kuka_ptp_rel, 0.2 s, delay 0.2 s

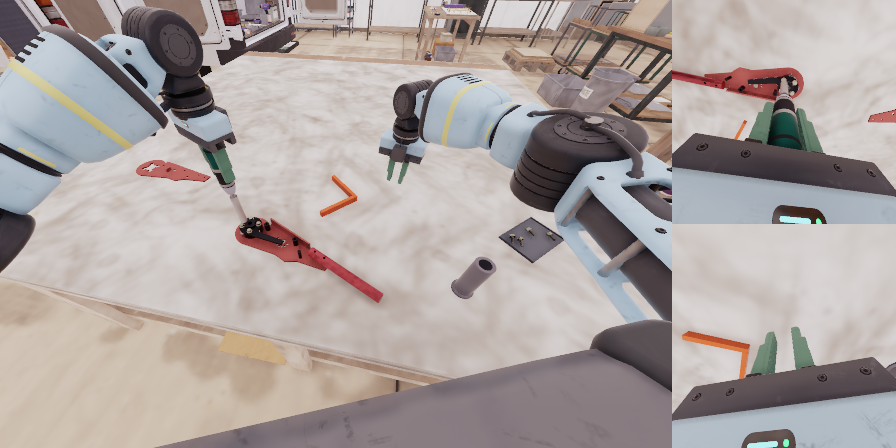R joints 123 20 -104 39 101 -83 -124, 696 -274 93, 0 0 -100, -62 -79 0, 22. L joints 119 19 -68 67 80 -109 -2, 622 148 217, -1 1 -100, 74 67 0, 30. Torso joints 356. Base. Head -10 49. Camera 208 -13 493, 64 -11 -76, -17 -98 0

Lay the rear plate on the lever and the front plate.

R: PTP_REL {A1 -1.57, A2 -0.65, A3 -0.14, A4 -1.32, A5 -0.01, A6 0.73, A7 -0.64}
L: PTP_REL {A1 1.81, A2 0.65, A3 -6.43, A4 0.09, A5 4.39, A6 4.18, A7 -0.06}
L: GRIP(0.0)
SET_torso({t1 9.5})
